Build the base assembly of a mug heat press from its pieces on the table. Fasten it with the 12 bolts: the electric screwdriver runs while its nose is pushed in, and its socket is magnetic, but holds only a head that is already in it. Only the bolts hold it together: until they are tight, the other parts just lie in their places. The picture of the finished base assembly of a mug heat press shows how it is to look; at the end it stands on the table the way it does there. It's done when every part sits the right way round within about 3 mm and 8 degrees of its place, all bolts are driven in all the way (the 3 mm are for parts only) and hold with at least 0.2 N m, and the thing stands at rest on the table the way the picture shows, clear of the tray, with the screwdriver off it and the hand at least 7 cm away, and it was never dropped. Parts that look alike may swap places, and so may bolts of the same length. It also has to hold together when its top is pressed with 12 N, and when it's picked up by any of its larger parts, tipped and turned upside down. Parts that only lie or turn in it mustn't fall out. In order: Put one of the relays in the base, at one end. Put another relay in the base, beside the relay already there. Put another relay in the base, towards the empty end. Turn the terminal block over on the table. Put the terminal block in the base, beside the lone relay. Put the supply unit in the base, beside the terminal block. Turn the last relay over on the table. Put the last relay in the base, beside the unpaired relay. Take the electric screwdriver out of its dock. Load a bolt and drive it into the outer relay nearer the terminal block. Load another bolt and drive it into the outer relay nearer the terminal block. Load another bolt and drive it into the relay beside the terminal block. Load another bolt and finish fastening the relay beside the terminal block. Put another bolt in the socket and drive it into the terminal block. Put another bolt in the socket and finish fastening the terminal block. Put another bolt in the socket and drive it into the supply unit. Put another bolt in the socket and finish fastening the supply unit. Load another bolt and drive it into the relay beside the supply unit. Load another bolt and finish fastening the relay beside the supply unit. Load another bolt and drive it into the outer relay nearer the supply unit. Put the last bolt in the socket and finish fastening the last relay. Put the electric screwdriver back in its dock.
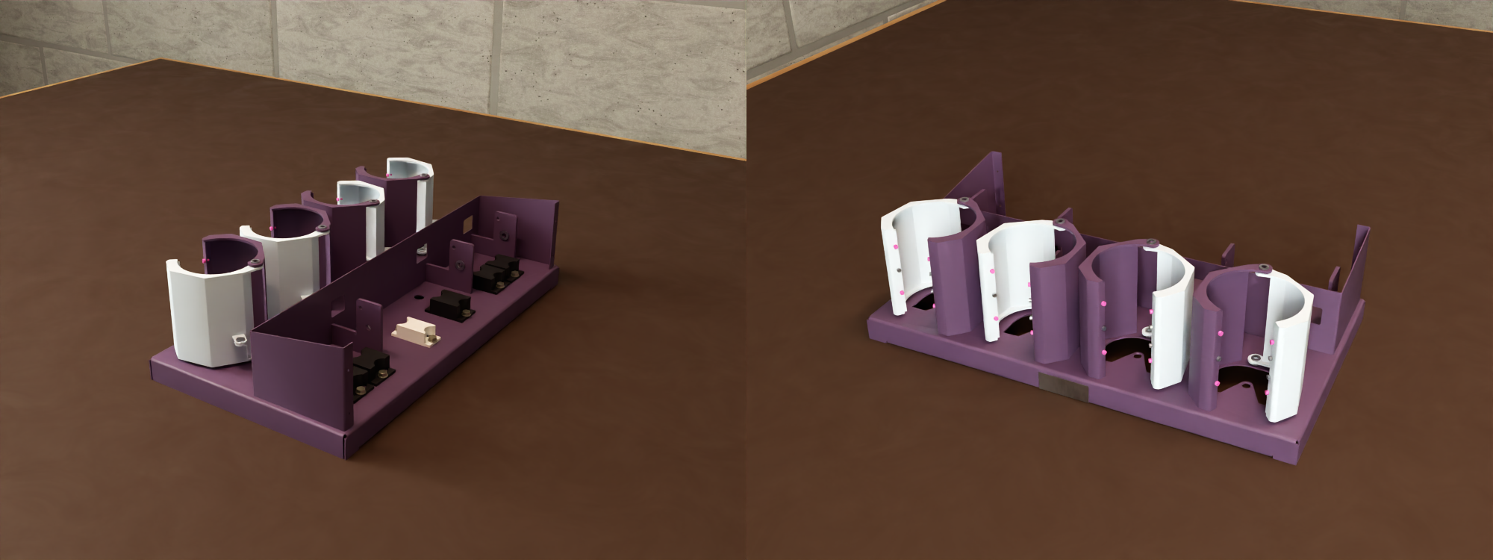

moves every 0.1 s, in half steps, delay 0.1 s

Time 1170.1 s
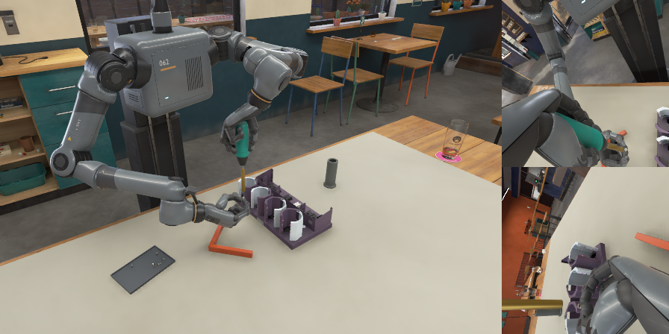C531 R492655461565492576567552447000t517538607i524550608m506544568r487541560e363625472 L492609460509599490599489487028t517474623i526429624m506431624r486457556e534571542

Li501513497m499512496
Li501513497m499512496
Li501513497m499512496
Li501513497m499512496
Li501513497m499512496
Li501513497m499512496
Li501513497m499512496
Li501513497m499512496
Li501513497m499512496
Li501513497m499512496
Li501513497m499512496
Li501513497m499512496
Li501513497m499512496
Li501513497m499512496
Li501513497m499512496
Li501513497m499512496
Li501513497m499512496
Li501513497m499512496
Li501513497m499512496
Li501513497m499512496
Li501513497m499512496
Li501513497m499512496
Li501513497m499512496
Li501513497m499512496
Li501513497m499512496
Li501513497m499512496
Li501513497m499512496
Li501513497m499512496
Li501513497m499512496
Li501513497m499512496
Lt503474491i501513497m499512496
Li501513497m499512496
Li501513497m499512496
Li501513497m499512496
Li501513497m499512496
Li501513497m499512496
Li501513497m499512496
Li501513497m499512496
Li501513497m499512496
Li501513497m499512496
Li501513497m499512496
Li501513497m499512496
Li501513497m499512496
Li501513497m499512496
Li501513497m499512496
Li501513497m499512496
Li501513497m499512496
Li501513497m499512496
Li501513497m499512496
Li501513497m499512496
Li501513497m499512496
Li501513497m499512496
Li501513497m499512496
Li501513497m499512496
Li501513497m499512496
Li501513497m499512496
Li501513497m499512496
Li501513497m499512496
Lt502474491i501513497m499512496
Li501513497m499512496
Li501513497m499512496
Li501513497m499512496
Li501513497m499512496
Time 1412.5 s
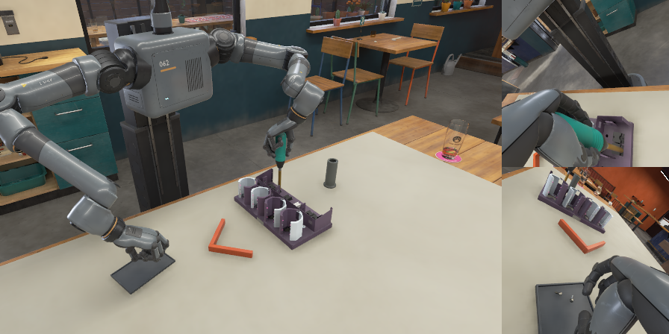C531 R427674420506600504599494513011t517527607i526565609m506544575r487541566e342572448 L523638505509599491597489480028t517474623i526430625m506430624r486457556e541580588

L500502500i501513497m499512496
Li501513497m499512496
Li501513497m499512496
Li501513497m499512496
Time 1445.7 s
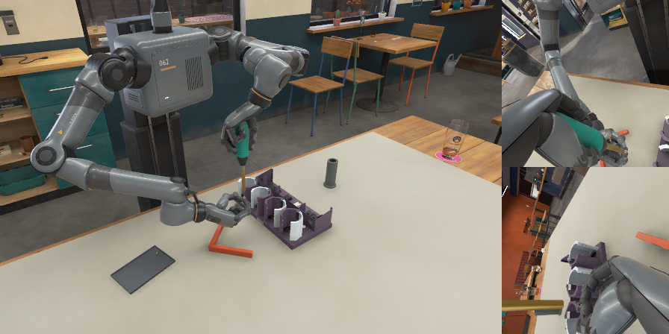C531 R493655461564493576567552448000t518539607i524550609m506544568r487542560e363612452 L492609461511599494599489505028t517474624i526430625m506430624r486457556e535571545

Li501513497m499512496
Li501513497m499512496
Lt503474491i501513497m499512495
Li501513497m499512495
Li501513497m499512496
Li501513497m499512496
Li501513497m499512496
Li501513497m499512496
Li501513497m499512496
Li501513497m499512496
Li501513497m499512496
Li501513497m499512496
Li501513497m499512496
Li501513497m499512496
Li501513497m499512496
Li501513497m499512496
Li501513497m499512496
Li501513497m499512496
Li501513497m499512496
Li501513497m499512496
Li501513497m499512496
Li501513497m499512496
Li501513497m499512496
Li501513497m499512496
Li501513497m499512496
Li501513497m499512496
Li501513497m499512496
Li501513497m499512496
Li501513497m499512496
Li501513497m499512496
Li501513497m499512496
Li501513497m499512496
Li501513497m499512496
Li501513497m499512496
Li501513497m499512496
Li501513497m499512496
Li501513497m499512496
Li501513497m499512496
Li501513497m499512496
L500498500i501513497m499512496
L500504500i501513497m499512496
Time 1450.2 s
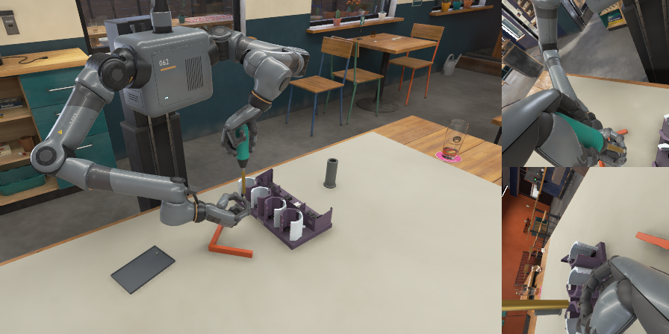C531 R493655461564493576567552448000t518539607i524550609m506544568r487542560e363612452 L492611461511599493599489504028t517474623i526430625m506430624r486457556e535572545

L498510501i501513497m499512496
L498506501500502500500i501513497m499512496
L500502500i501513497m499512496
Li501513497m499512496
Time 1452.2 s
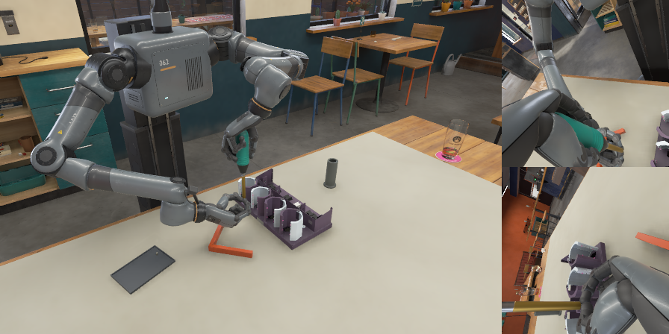C531 R493655461564493576567552448000t518539607i524550609m506544568r487542560e363612452 L492615461511599494599489502028t517474623i526430625m506430624r486457556e535574545

L500496500i501513497m499512496
L500492500i501513497m499512496
L500488500i501513497m499512496
L498486501i501513496m499512495
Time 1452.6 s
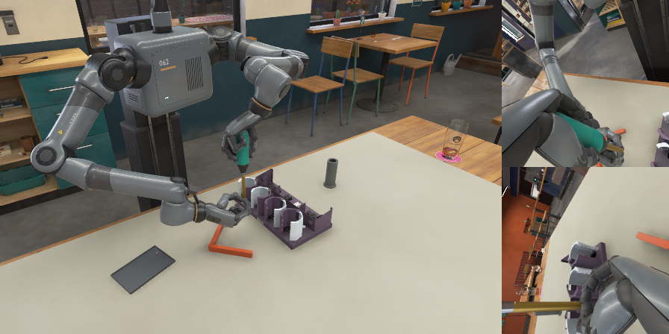C531 R493655461564493576568552448000t518539607i524550609m506544568r487542560e363612452 L492615461511599493599490503028t517474623i526430625m506430624r486457556e535574546

L498486501i501513496m499512495
Rt500502500i500498499 Li501513497m499512496
L501496502i501513497m499512496
Li501513497m499512496
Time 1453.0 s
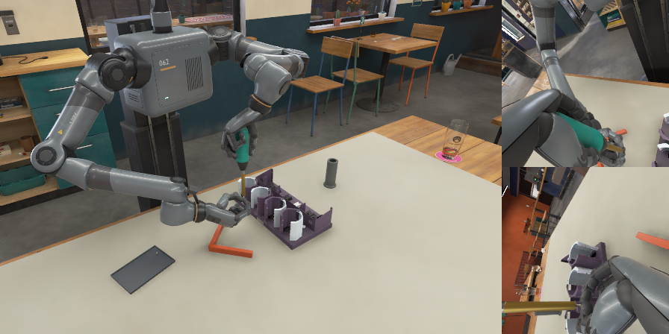C531 R493655461564493576567552448000t518539607i524550608m506544568r487542560e363612452 L492613461511599493599490503028t517474623i526430624m506430624r486457556e535573546

Li501513497m499512496
R498500501t500502499 Li501513497m499512496
Li501513497m499512496
Li501513497m499513496
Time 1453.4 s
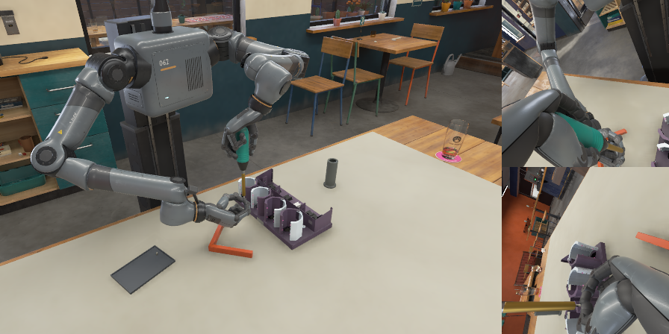C531 R493655461564493576567552448000t518540607i524549608m506544568r487542560e363612452 L492613461510599493599490503028t517474623i526429624m506430624r486457556e535573546

Li501513497m499513496
Li501513497m499513495
Li501513497m499512495
Li501513497m499512495
Li501513497m499512496
Li501513497m499512496
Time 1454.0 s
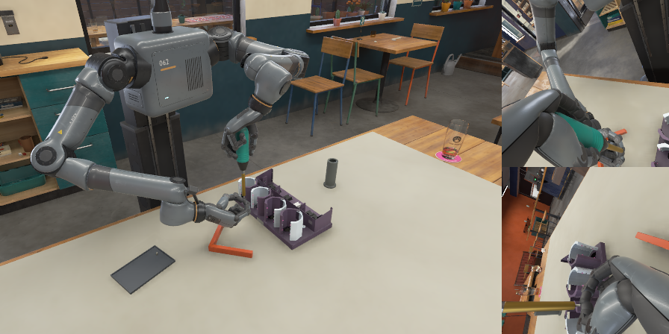C531 R493655461564493576567552448000t518540607i524549608m506544568r487542560e363612452 L492613461510599493599490503028t517474623i526429624m506430624r486457556e535573546

Li501513497m499512496
Li501513497m499512496
Li501513497m499512496
Li501513497m499512496
Li501513497m499513495
Li501513497m499513495
Li501513497m499512496
Li501513497m499512496
Li501513497m499512496
Li501513497m499513495
Li501513497m499513495
Li501513497m499512496
Li501513497m499512496
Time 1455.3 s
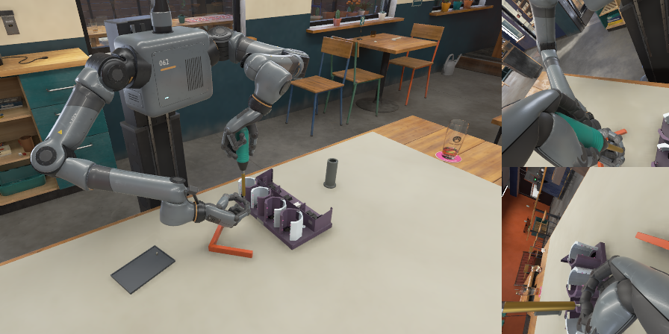C531 R493655461564493576567552448000t518540607i524549608m506544568r487542560e363612452 L492613461510599493599490503028t517474623i526429624m506430624r486457556e535573546

Li501513497m499512496
Li501513497m499513495
Li501513497m499513495
Li501513497m499512496
Li501513497m499512496
Li501513497m499512496
Li501513497m499513495
Li501513497m499513495
Li501513497m499512496
Li501513497m499512496
Li501513497m499512496
Li501513497m499513495
Li501513497m499513495
Li501513497m499512496
Li501513497m499512496
Li501513497m499512496
Li501513497m499513495
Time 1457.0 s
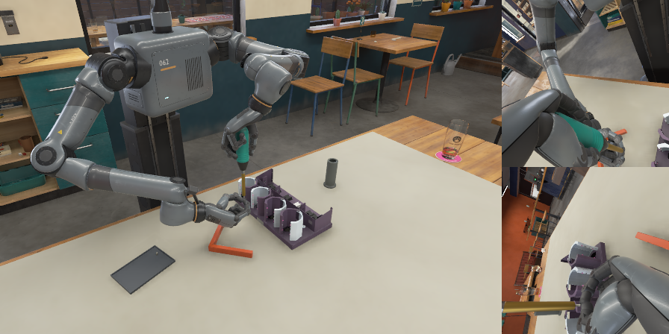C531 R493655461564493576567552448000t518540607i524549608m506544568r487542560e363612452 L492613461510599493599490503028t517474623i526429624m506430624r486457556e535573546

Li501513497m499513495
Li501513497m499512496
Li501513497m499512496
Li501513497m499512496
Li501513497m499513495
Li501513497m499513495
Li501513497m499512496
Li501513497m499512496
Li501513497m499512496
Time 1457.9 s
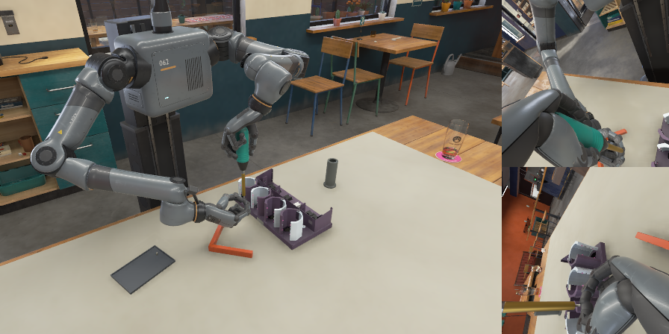C531 R493655461564493576567552448000t518540607i524549608m506544568r487542560e363612452 L492613461510599493599490503028t517474623i526429624m506430624r486457556e535573546

Li501513497m499513495
Li501513497m499513495
Li501513497m499512496
Li501513497m499512496
Li501513497m499512496
Li501513497m499513495
Li501513497m499513495
Li501513497m499512496
Li501513497m499512496
Li501513497m499512496
Li501513497m499513495
Li501513497m499513495
Rt500499500i500501500m500500501r500499501 L500494500i501513497m499512496
Rt500496500i501506500m500500504r500499504 L500492500i501513497m499512496
R497500499t500494501i501510501m500500506r500499505 L498488501i501513497m499512496
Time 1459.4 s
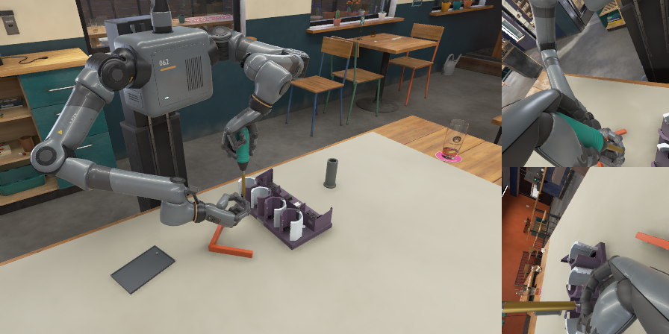C531 R493655461564493576567552448000t518540607i524549608m506544568r487541561e363612452 L492613461510599493599490503028t517474623i526429624m506430624r486457556e535573546

R496500495t500499501i501504501m500500506r500499505 L498484501i501513497m499513495
R486500484t500495501i501506501 L499480503i501513497m499513495e502484499
R476498473t500492500i501508500 L502478506i501513497m499512496
R461490461498500501500 L509472520500502500500i501513497m499512496
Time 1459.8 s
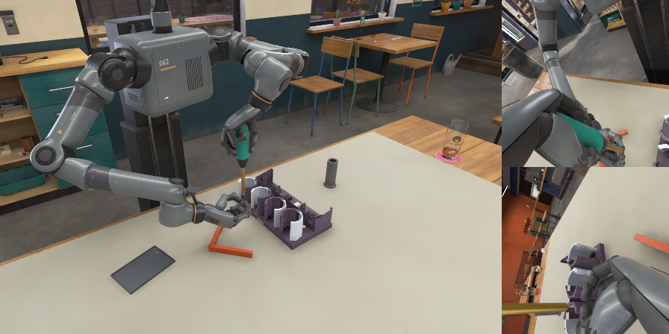C531 R491655460564493576567552448000t518536608i525557609m506544575r487540566e362612453 L492610461510599493599490503028t517474623i526429624m506430624r486457556e535572546

R448480455498498501500 L516468535500506500500i501513497m499512496
R437470452494494502500 L526470557500508500500i501513497m499513495
R429466453489490506500e456450488 L535476575502508499500i501513497m499513495
R421470456483484512500 L543492587502510499500i501513497m499513495e525496578
